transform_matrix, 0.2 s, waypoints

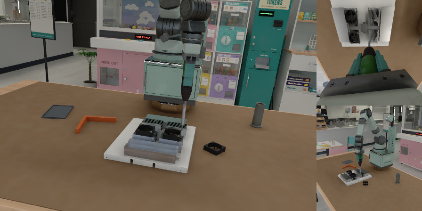R 376 94 232, 0 0 -100, -99 -16 0, 37. Camera 1210 152 428, -93 -17 -33, -20 98 7
matrix: 0.157 -0.988 0.002 0.376 -0.988 -0.157 -0.004 0.094 0.004 -0.001 -1.000 0.232; gripper: 0.037

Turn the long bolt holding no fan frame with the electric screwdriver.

matrix: 0.208 -0.978 0.002 0.376 -0.978 -0.208 -0.005 0.095 0.005 -0.001 -1.000 0.232; gripper: 0.000
